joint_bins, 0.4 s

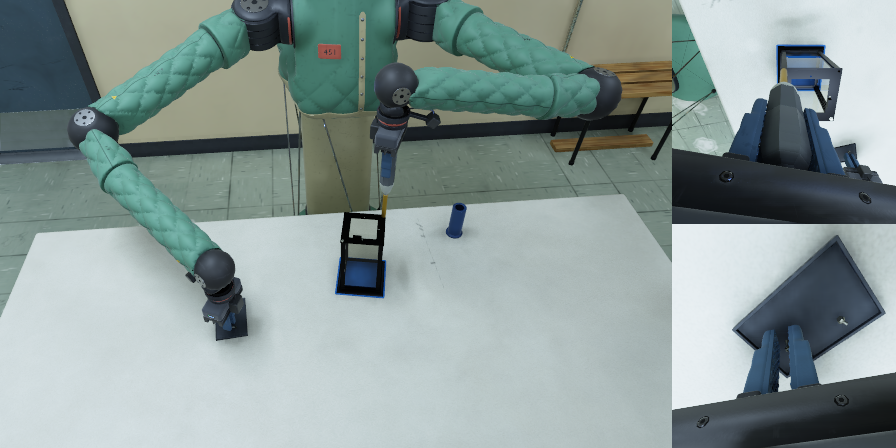R joints 72 53 -89 96 78 -78 156, 792 -349 22, -1 -1 -100, -92 39 0, 11. L joints 89 37 -77 121 -84 101 -30, 623 53 349, 1 -1 -100, 91 -40 1, 32. Torso joints 668. Base. Camera 1534 -140 1114, -69 5 -72, 8 100 -1

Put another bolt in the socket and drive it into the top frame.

126 127 128 127 127 130 128 48 128 128 128 128 128 128 128 41 128 128 128 128
